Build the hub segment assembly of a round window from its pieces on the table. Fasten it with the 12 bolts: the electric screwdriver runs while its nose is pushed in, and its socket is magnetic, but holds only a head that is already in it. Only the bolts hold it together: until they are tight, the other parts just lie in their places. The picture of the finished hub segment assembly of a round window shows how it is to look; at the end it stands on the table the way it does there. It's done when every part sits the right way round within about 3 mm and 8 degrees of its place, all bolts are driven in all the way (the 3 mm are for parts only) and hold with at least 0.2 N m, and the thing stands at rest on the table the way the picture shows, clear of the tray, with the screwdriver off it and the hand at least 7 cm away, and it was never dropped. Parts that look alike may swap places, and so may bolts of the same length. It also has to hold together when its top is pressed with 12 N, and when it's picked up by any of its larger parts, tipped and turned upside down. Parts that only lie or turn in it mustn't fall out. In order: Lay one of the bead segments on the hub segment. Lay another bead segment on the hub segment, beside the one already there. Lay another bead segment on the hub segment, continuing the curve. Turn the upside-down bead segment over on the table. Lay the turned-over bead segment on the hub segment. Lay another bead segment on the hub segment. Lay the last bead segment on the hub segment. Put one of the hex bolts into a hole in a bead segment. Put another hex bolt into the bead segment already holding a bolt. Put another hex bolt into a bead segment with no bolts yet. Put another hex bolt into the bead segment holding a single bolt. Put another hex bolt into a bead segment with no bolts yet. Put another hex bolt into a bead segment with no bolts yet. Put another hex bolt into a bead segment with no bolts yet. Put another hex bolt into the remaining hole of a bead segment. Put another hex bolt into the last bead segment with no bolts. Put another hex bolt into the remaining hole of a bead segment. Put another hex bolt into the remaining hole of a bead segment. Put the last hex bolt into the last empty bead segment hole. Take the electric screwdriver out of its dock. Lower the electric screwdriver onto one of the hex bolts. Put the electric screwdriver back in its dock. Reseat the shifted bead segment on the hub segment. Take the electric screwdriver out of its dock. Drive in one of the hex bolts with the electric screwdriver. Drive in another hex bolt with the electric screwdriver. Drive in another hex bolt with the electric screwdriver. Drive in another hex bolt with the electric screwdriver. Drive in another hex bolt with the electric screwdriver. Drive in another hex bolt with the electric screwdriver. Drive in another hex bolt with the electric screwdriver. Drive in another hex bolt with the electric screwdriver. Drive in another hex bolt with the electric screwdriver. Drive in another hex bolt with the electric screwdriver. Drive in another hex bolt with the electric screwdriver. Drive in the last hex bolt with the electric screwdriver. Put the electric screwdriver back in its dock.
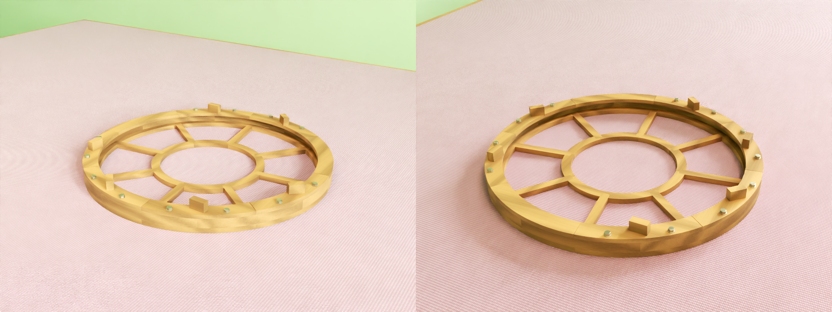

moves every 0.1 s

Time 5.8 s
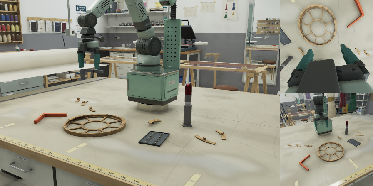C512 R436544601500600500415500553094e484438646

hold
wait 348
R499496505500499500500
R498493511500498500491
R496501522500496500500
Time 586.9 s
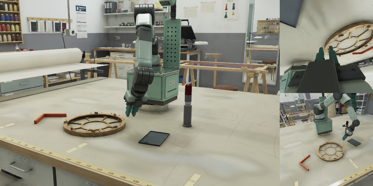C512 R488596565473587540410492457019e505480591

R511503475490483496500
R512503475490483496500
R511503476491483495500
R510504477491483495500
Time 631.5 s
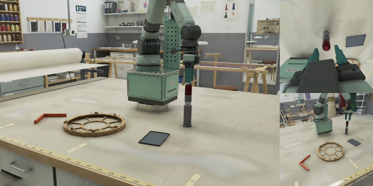C512 R560560584500600500465500406054e528441630

R500522501
R499527502500500500491
R499530502
R500529501500500500487
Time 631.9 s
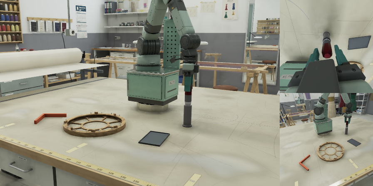C512 R559571584500600500465500406046e531445623

R500526500
R500521499500500500497
R500515499
R500510499
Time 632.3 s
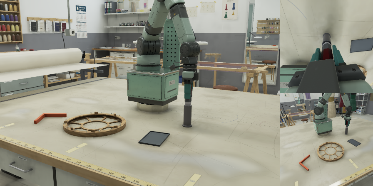C512 R559579584500600501465501406041e534450618

R500506500
R500504500
hold
hold
R500500500500500500460
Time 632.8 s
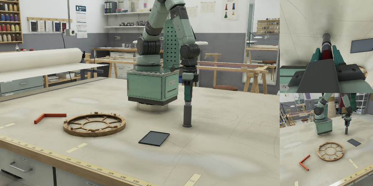C512 R559581584500600501465501406041e535451616

hold
hold
hold
hold
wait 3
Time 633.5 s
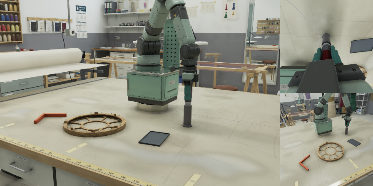C512 R559581584500600500465500406032e535451617

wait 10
R500499501
R500495501
R500489501
R500483500
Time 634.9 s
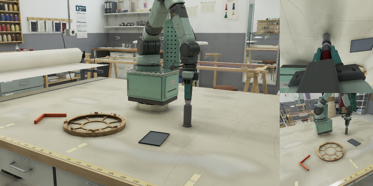C512 R559578584500600501466501406032e534450618

R500478499
R500469499
R500461500
R500457499
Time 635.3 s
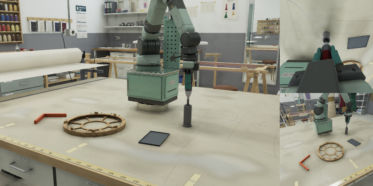C512 R559565584500600500465500406031e530444625

R498458499
R493467501
R487478503
R474488507
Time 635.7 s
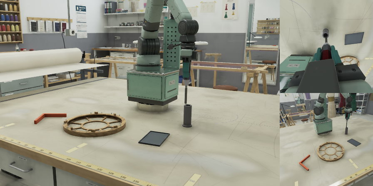C512 R555552585500600500466500406032e525438634

R461496510
R452501512
R448503514
R447505515
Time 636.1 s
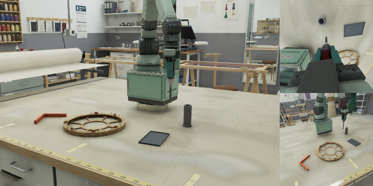C512 R535553590500600500466501406032e517434641

R447506515
R446507515
R447508514
R447509514
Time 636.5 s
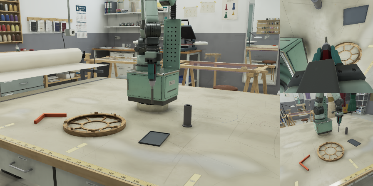C512 R513557596500600501465501406032e511433645

R448509514
R449510514e487501499
R449511515499500501500
R450512515
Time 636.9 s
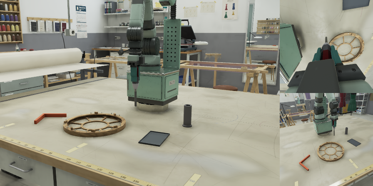C512 R491562603500600500466500406032e504433645

R449514516
R455517514
R461521511
R474520507
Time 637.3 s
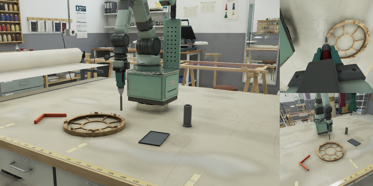C512 R474570608500600500465500406032e493437640

R486516503
R494510501
hold
hold
hold
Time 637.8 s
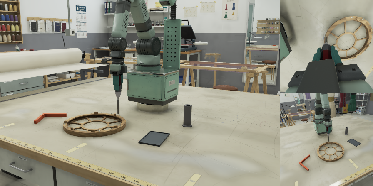C512 R471573609500600500466500406032e488440637

hold
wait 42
R501501500
R502503500
R502503500
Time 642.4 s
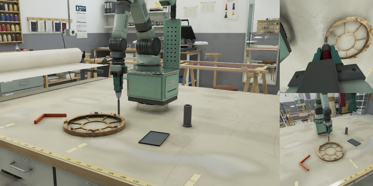C512 R472574609500600500466500406032e488440636

R501502500
R499501500
R499501500
R499502500
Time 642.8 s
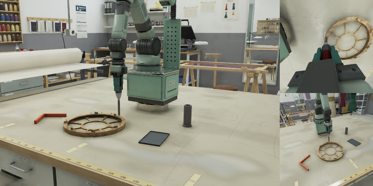C512 R472575608500600500465500406032e488440636

R500503500
R500504500500500500500
R500505501
R499506501
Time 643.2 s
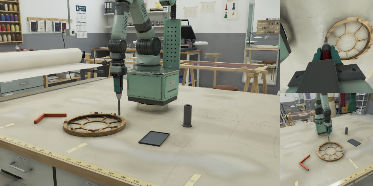C512 R472576609501600500466500406032e487441635

R499505500
R500506500
hold
hold
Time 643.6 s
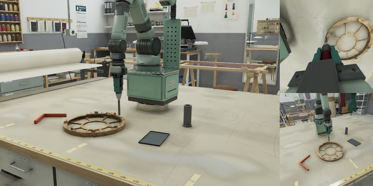C512 R472576609501600500465500406032e487441635

hold
R500506501
hold
hold
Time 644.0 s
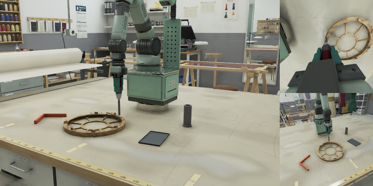C512 R472576609501600500465500406032e487441635

hold
R500507500
hold
hold
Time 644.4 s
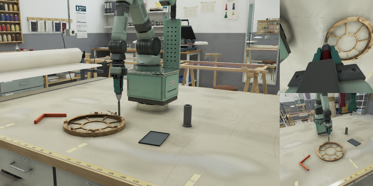C512 R472577609500600500465500406032e486442634

hold
hold
hold
R500504500
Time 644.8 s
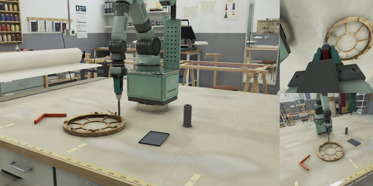C512 R472577609500600500465500406032e486442634

hold
hold
hold
hold
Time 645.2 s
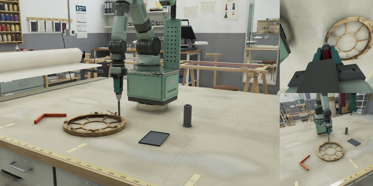C512 R472577609500600500465500406032e486442634

hold
hold
R500505500
hold
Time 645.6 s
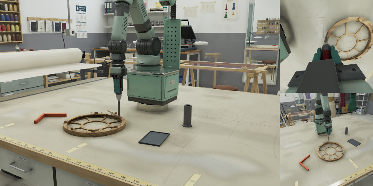C512 R472577609500600500465500406032e486442634

hold
hold
hold
R500506500
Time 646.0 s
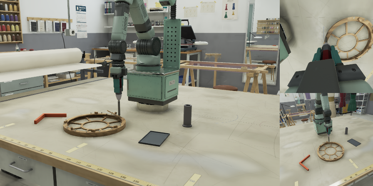C512 R472577609500600500465500406032e486442634

hold
hold
hold
hold
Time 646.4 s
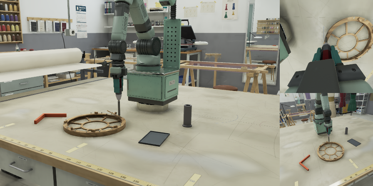C512 R472577609500600500465500406032e486442634

hold
hold
hold
hold
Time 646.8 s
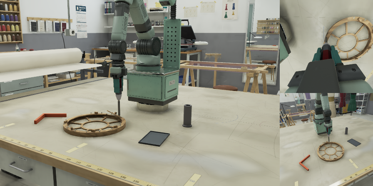C512 R472577609500600500465500406032e486442634

hold
hold
hold
hold
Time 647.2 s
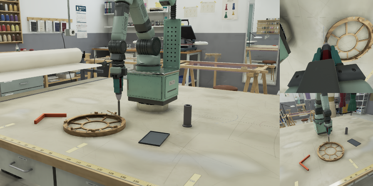C512 R472577609500600500465500406032e486442634

hold
hold
R501506500
hold
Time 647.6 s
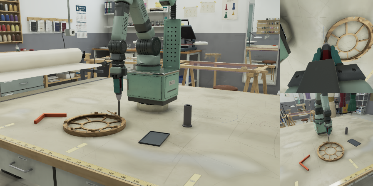C512 R472577609500600500465500406032e486442634

hold
hold
hold
R500507500
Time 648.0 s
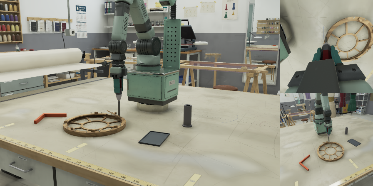C512 R472577609500600500465500406032e487442634

hold
hold
hold
hold
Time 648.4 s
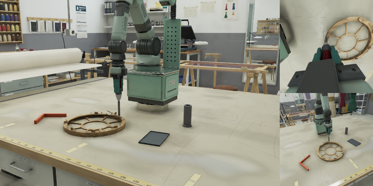C512 R472577609500600500465500406032e486442634

hold
hold
hold
hold
